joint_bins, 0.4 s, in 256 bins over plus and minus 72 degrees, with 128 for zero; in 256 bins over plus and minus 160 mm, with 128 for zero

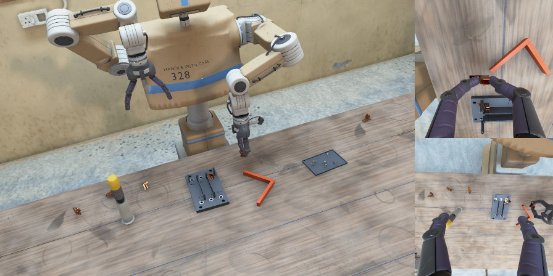R joints 145 32 -97 122 -84 50 90, 273 -216 387, 0 0 -100, 0 100 0, 126, tips 0 -74 146, 0 74 147. L joints 98 5 -110 103 -70 2 7, 335 92 101, 1 1 -100, 100 1 1, 15, tips 0 16 146, 0 -15 146. Torso joints 497. Base. Camera 1376 -248 1025, -78 15 -61, 28 95 -12

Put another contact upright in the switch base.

128 128 128 128 128 128 128 255 128 128 128 128 128 128 128 128 128 128 128 128 128 0 128 128 128 128 128 128 128 128 45 128
